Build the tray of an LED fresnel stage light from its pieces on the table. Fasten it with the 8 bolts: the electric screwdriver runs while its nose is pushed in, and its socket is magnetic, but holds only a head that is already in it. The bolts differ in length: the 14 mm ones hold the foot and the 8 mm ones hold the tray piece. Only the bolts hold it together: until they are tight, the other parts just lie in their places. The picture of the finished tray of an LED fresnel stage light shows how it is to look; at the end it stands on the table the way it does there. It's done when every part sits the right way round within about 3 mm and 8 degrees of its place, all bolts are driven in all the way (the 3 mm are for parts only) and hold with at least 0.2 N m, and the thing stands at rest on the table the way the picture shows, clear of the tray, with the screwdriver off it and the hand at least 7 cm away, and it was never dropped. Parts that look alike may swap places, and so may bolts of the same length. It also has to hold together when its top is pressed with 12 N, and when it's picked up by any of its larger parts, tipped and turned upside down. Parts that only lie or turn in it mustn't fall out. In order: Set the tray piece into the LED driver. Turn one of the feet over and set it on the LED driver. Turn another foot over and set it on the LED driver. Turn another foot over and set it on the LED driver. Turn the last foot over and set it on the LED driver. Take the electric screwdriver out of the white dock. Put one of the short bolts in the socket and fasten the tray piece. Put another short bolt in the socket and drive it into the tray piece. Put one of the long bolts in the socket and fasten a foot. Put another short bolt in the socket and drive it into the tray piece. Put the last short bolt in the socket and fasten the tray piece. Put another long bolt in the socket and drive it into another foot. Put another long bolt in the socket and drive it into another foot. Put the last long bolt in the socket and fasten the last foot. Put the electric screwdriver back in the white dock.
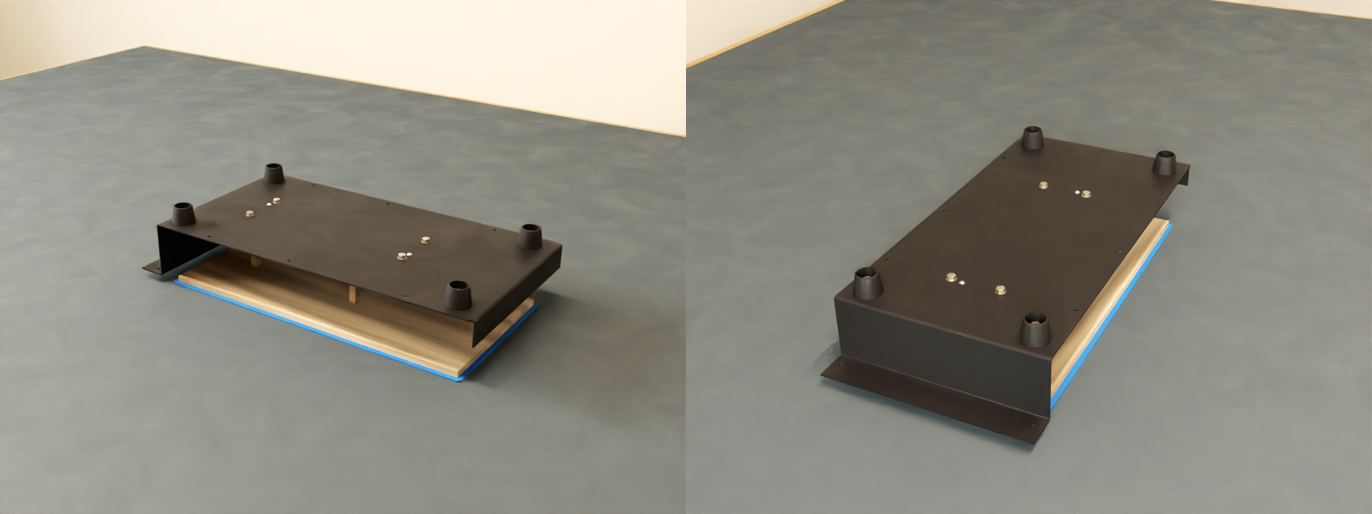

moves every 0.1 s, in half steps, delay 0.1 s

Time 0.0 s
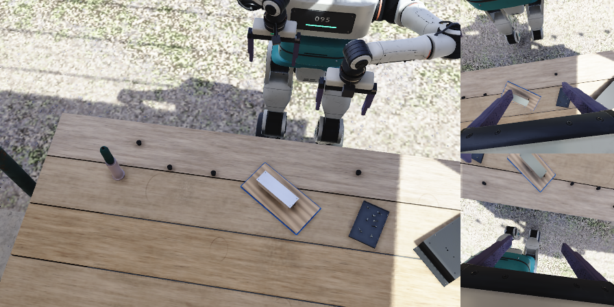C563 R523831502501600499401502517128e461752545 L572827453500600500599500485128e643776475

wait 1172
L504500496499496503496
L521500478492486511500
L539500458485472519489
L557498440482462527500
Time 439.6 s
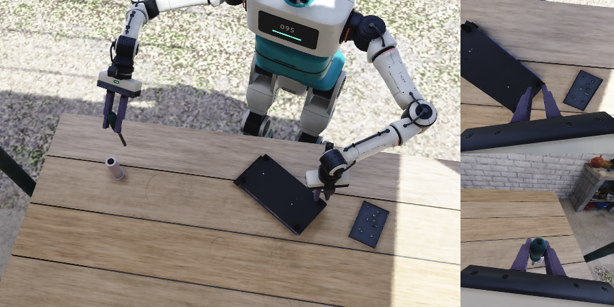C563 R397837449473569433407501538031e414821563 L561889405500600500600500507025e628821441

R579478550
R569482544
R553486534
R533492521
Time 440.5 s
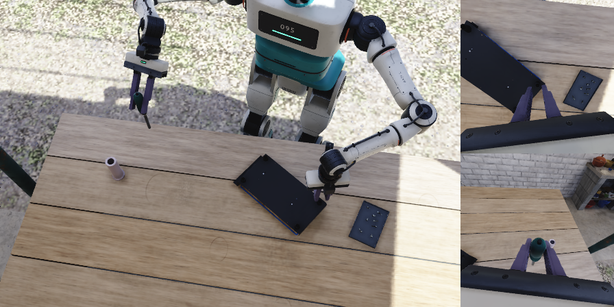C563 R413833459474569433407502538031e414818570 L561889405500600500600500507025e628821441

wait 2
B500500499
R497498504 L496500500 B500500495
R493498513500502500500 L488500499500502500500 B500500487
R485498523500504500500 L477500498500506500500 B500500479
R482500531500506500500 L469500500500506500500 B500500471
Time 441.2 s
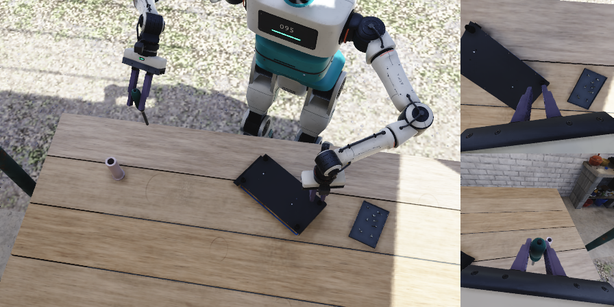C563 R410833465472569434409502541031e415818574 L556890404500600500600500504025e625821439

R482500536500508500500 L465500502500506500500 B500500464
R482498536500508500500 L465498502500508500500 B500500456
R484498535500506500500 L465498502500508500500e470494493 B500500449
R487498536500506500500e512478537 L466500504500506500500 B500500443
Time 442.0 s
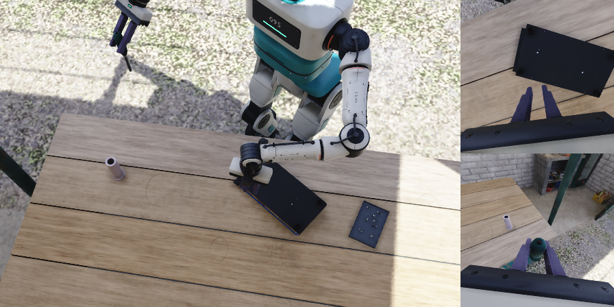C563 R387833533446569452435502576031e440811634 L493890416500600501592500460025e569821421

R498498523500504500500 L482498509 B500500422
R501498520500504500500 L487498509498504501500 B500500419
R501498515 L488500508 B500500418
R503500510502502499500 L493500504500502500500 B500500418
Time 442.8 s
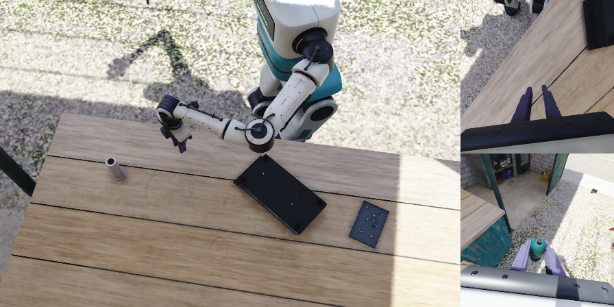C563 R401833618430570486482502598031e498809678 L434890464501600500560500420025e502821431

R496498488500498500500 L507500492501498502500 B500500427
R495498485 L509500487501496502500 B500500431
R492498484500498500500 L508500485500496500500 B500500435
R488498481500496500500 L509500482500496500500 B500500441
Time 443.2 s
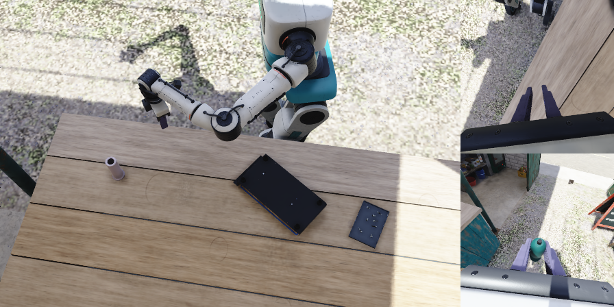C563 R417833646428570500502502600031e523810686 L419890488500600500543500410025e480821442

R485498479500494500500 L511500481500496500500 B500500447
R484498477 L511500477500496500500 B500500453
R481498476500496500500 L511500472500494500500 B500500460
R478500475500494500500 L511500472500494500500 B500500467
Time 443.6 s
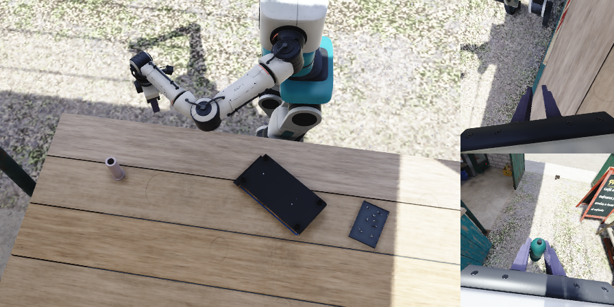C563 R427833659429570508512502599031e535812688 L414890502500600500533500406025e469821448

R477498471500492500500 L512500470500494500500 B500500475
R474498471501494502500 L512500467500494500500 B500500483
R473498469501494502500 L512500465500492500500 B500500491
R473500469500492500500 L510500466500492500500 B496500498
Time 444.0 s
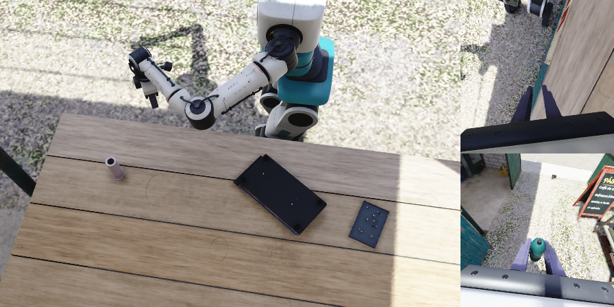C563 R429833661428569509514502599031e539815688 L413889504500600500531500405025e465821449

R478500473500494500500 L510500470500494500500 B485500500
R486496480500496500500 L510500479500496500500 B469500500
R499492489 L508496489 B456500500
R504494496 L506496495 B448500501
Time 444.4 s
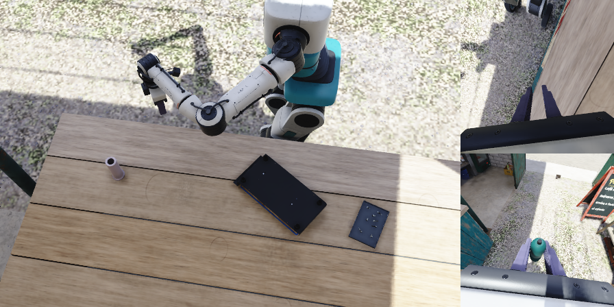C563 R433833655429570506510502599031e538818685 L423890497500600500535500406025e474821444

B446500500
B451500500
B462500500
B477500500
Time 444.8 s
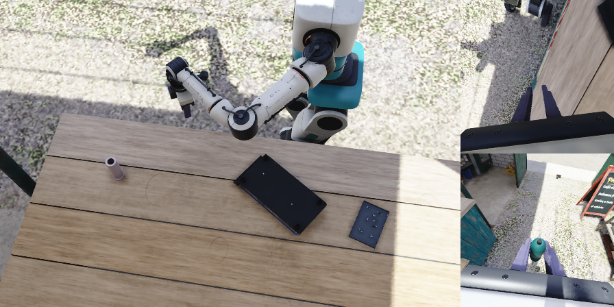C563 R458833650428569506510502600031e564818681 L448889493500600500535500406025e501821439

B492500501
R492502497500498500500 L498502496 B501500505
R487502488500496500500 L502502490502496499500 B502500512
R483498479500496500500 L510500479502494499500 B501500521
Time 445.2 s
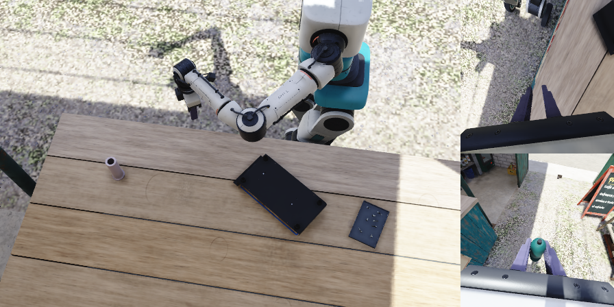C563 R457833648428569504508502600031e565818680 L450890490500600500537500407025e504821438

R481496471500496500500 L514500470500494500500 B500500529
R478498469500494500500 L514500466500494500500 B499500536
R478498469500492500500 L514500470500494500500 B499500542
R482496469500494500500e474498488 L515498472500494500500 B500500549
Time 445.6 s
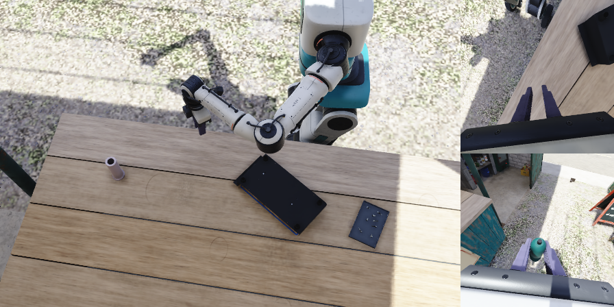C563 R442833626429570492491502600031e542820674 L460889469500600500552500414025e522820424

R484498468501494502500 L516500474500494500500 B500500555
R486500467501494502500 L517502476500494500500 B500500561
R489500470500494500500 L520502477500494500500 B500500566
R491496473500496500500 L519500479500494500500 B500500571
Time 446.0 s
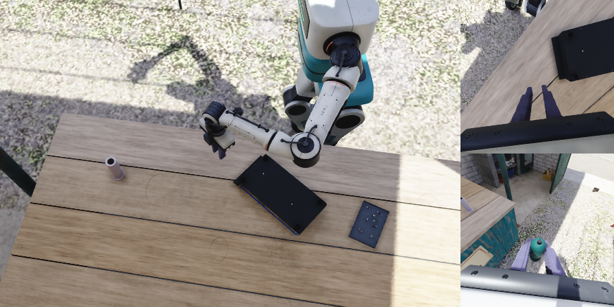C563 R429833596431569479472502596031e521820664 L477890446499600500567500426025e542819414

R495498476500496500500 L516500483 B500500575
R497498477500496500500 L515498486500496500500 B500500578
R498498483 L513498491 B500500580
R500498487500498500500 L510500493502498499500 B500500581
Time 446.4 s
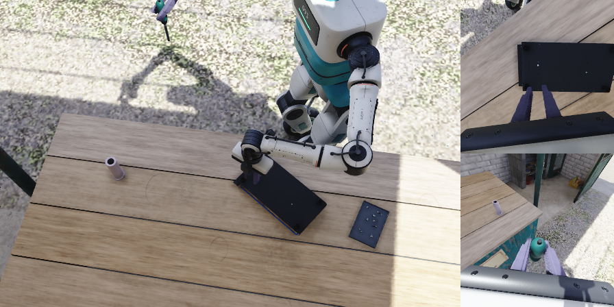C563 R420833548441570460446502584031e486821636 L511889419499600500586501449025e587818407

R501498488 L509500496502498499500 B500500582
R501498493498498501500 L507500496499498498500 B500500583
R503498496 B500500582
B500500581
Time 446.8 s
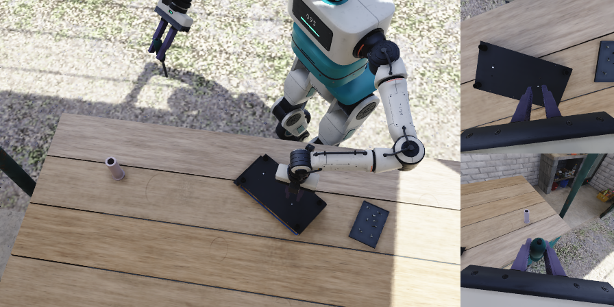C563 R425833505453569445426502567031e466821607 L546890404500600500596500473025e622818411

R500498504 L498500501 B500500579
R497498508 L494500501500502500500 B500500576
R496498513500502500500 L489500501 B500500572
R495498516500504500500 L485498501500502500500 B500500568
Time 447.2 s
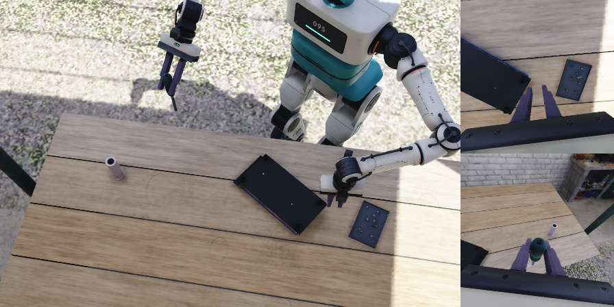C563 R438833470467570436412502548031e455821579 L578890398500600500600500496025e650818423

R492498520 L483498502500504500500 B500500563
R490498521500504500500 L480500501500504500500 B500500557
R488498524500504500500 L478500500500504500500 B500500551
R484498526500506500500 L474500497500506500500 B500500545
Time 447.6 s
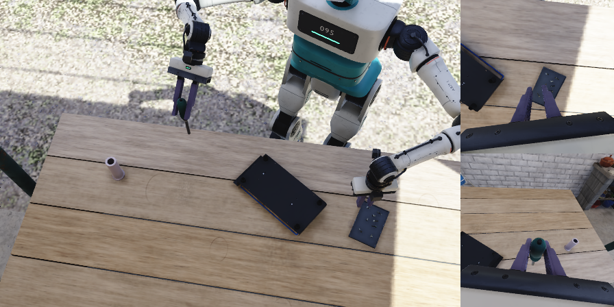C563 R449833451476570432407502536031e451820563 L598890399500600500600500509025e664819432

R482498527500506500500 L472500498500506500500 B500500539
R480500528500506500500 L470500497500506500500e475496486 B500500531
R479500529500506500500 L469498496500506500500 B500500523
R478498531500506500500 L467498497499506498500 B500500516
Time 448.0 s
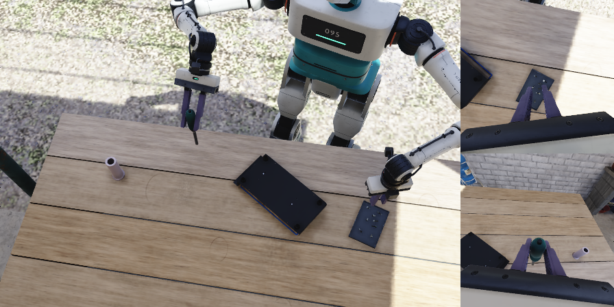C563 R456833442480570431405502530031e449820553 L608890400500600501599500516025e672819440

R476498532500506500500 L467500497499506498500 B500500508
R478498531500506500500 L466502495500506500500
R480498528500506500500 L469500496500506500500
R487500518 L481500498498504501500
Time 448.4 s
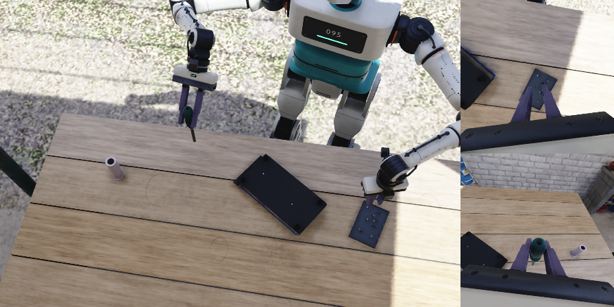C563 R452833447478569432406502533031e448818558 L602890399500600501599500513025e668820438

R493500508500502500500 L493500499
R499498503
hold
R499498503 L498500501500502500500
L498500501
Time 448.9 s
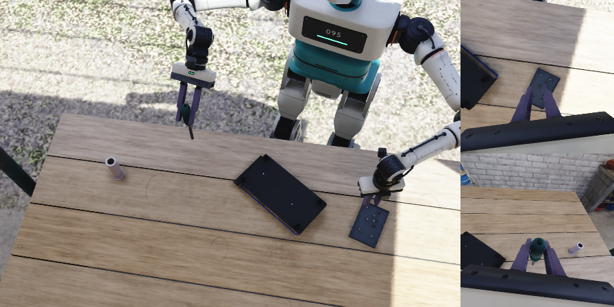C563 R451833448477569432406502534031e448818559 L601890399500600500599500512025e667820438

hold
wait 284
L500500500500502500503
L501502497500524500500
L503506492500550500497
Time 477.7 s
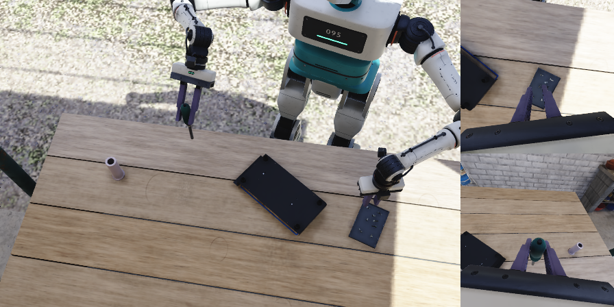C563 R451833448477569432406502533031e448818559 L601890399500600500600500508025e667820438

L503508487500570500500
L504510485500582500493
L505512484500590500500
L506512486499592498500e495496498
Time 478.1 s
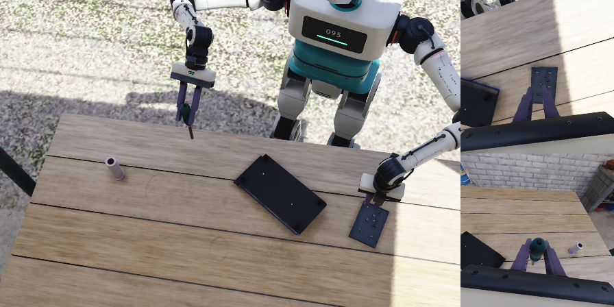C563 R451833448477569432406502533031e448818559 L602892397500600500589500455021e666821438

L506512486499592498500
L504510482500592500497
L504512485500592500500
L504510485500592500500
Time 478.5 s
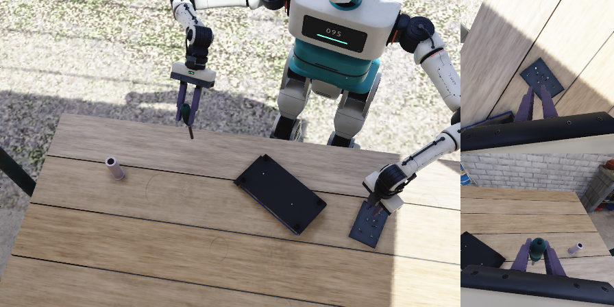C563 R451833448477569432406502534031e448817560 L603894395501600500547500412018e665821437

L505510484500592500500
L505510484500592500496e496494496
L504510487498590501500
L504510485498590501500
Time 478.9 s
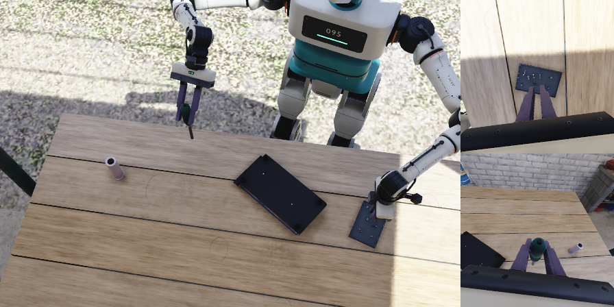C563 R451833448477569432406502533031e448818559 L604896392501600500480500402014e663821436

L504510485500592500500
L502512486500592500497
L503512487500592500507
L504514487498592501500e495498498
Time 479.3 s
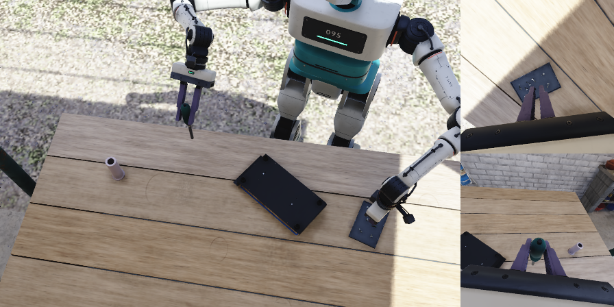C563 R451833448477569432406502533031e448818559 L605899389500600500422500437011e662822436

L503514487498592501500
L504514489500590500500
L504520489500580500500
L502528486498566501503
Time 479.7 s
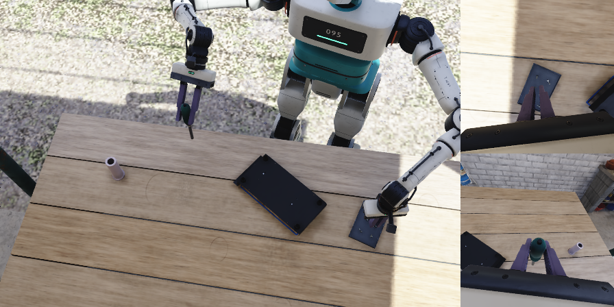C563 R451833448477569432406502533031e448818559 L607902386500600500400500501011e660822435

L504540489500540500500
L502544495500514500495
L501528497
hold
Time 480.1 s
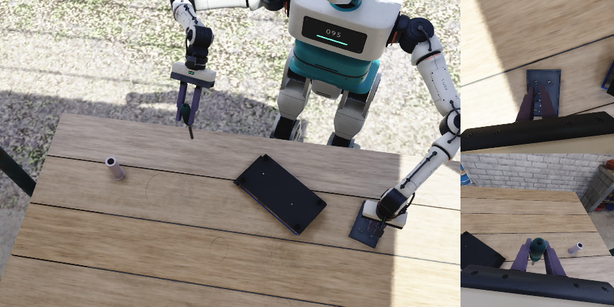C563 R451833448477570432406502533031e448818559 L608911384500600500406500533014e657826435

L500500500498500501504
hold
hold
hold
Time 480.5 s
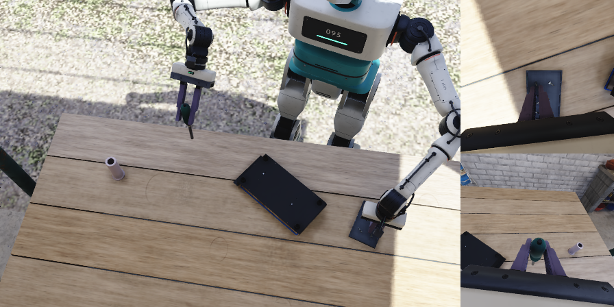C563 R451833448477569432406502533031e448818559 L608911384500600499405500533008e657826435

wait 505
L500502500
L501508497500498500500
L501514497500496500500
L499516498
L499514498
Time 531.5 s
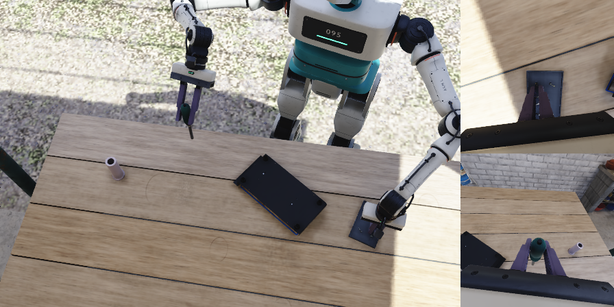C563 R451833448477569432406502533031e448818559 L608913383500600499405500531008e656827435

L500510500e495498498
L502508499
hold
hold
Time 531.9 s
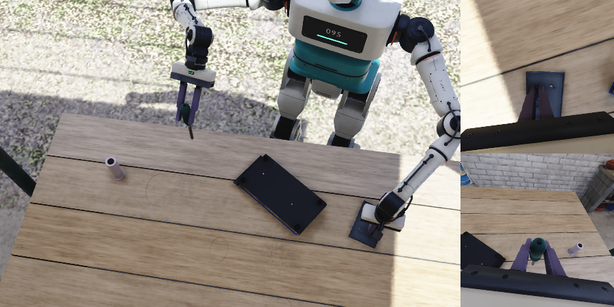C563 R451833448477569432406502533031e448817559 L608915383500600499405500531008e656827435

L500502500500500500492
hold
hold
hold
hold
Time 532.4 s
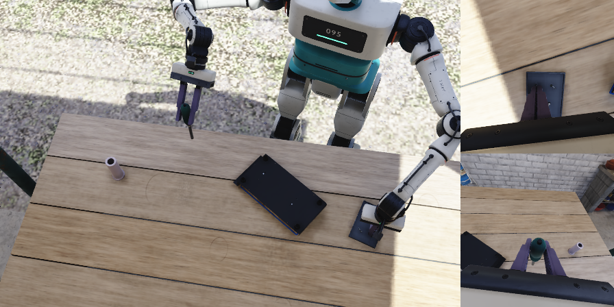C563 R451833448477569432406502533031e448817560 L608915383499600499405500531001e656827435

hold
hold
hold
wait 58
R513498494500498500500 L499490503
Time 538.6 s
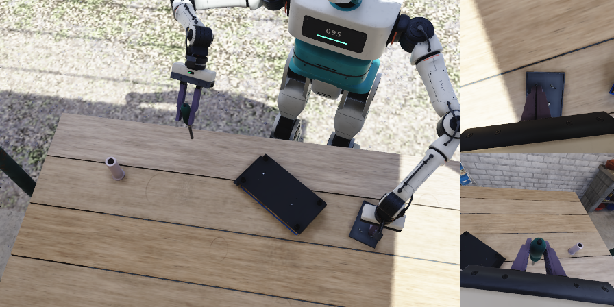C563 R451833448477569432406502533031e448817559 L608915383500600499405500531001e656827435

R539500480500496500500 L496466504
R564502468500494500500 L482444509494504505500
R581502457500492500500 L462440517482512518500
R589504451500490500500 L445440523472516530500
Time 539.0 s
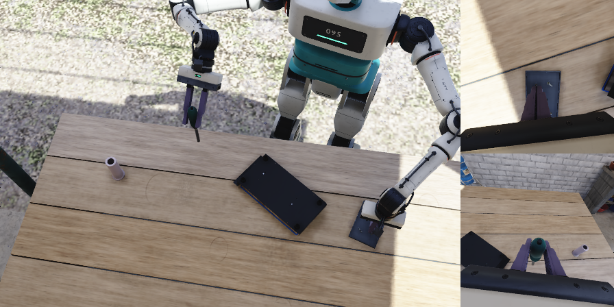C563 R459834444479570431405502531031e448819553 L606909384498600497405499532001e659824436

R594504451500490500500 L434442529470518533500
R595504452500490500500 L428446530469518531500
R594502451499488498500 L424450531467518532500
R594504451499488498500 L423458534464518531500
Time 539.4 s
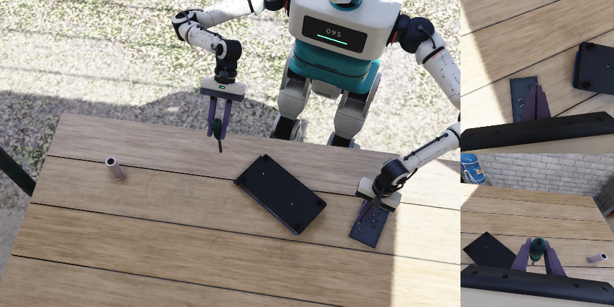C563 R481835432485570430403502523031e454823530 L590895390472592473413487547001e675822443

R596502454500490500500 L419464534462518531500e524508517
R598502455498490501500e540496424 L414474534459516530500
R596506451497490499500 L410484534457516531500
R594506451499490498500 L406492536456516529500
